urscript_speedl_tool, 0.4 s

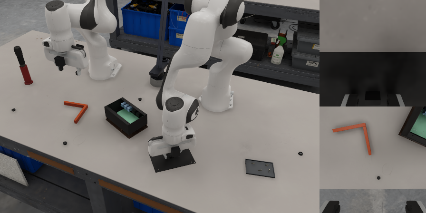R -389 644 1053, 0 100 -1, 91 -1 -41, 80. L 57 918 815, 0 100 1, 96 0 29, 34. Camera 1697, 0 63 78, 100 -1 0

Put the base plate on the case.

speedl(in_tool([0.000, 0.000, 0.000, 0.00, 0.00, 0.00]), a=5) # right
rq_move(0) # right
speedl(in_tool([-0.002, 0.000, 0.010, 0.00, 0.00, 0.00]), a=5) # left
rq_move(254) # left
